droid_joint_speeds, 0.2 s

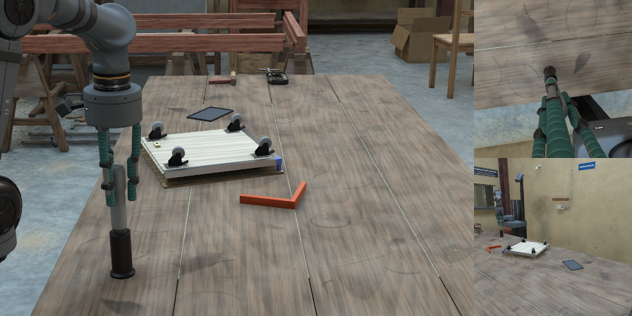R joints -1 -58 10 106 -21 76 0, 373 268 164, -1 0 -100, 61 -79 -1, 35. Torso joints 632. Base. Camera 613 -927 649, -2 94 -33, 100 2 -1

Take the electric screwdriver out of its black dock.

[0.00, 0.00, -0.03, 0.00, -0.01, 0.04, -0.01, 0.85, 0.000, 0.000, 0.000, 0.00]
